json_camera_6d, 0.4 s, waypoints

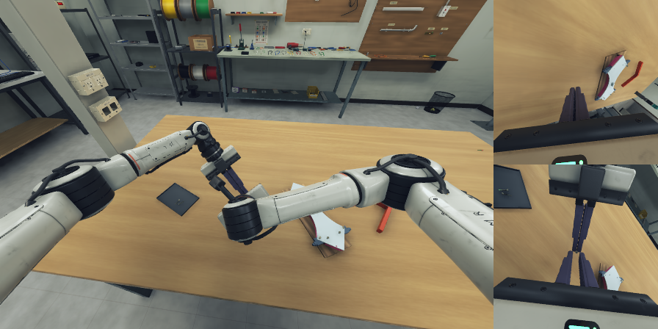R 0 114 546, 3 8 100, 81 -59 2, 16. L -8 102 590, 56 77 30, 81 -59 1, 2. Base. Head 0 44. Camera 568, 0 -72 -69
{"right": {"position": [0.000, 0.114, 0.546], "rotation": [-0.591, -0.803, 0.080, 0.806, -0.591, 0.019], "gripper": 0.016}, "left": {"position": [-0.008, 0.102, 0.590], "rotation": [-0.191, -0.237, 0.953, 0.806, -0.592, 0.015], "gripper": 0.002}, "base": [0.000, 0.000, 0.000], "head": [-0.002, 0.766]}

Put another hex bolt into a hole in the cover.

{"right": {"position": [0.002, 0.115, 0.563], "rotation": [-0.590, -0.804, 0.072, 0.807, -0.590, 0.028], "gripper": 0.016}, "left": {"position": [-0.008, 0.102, 0.590], "rotation": [-0.191, -0.237, 0.953, 0.806, -0.592, 0.015], "gripper": 0.000}, "base": [0.000, 0.000, 0.000], "head": [-0.002, 0.767]}
